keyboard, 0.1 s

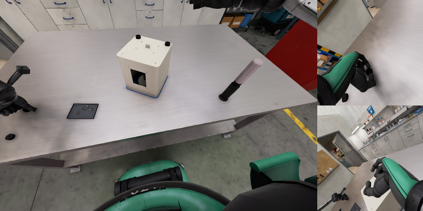R 77 81 421, -94 26 -21, -24 -8 97, 20, tips 17 22 107, 17 71 108, 7 44 74, -10 40 66, -21 39 59. L -568 445 238, 0 100 0, 99 0 -14, 10, tips 17 -29 107, 18 -63 108, 6 -45 65, -10 -42 58, -22 -41 53. Base. Camera 441, 4 85 53, 100 -5 0

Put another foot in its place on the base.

L> d1 r1 x10
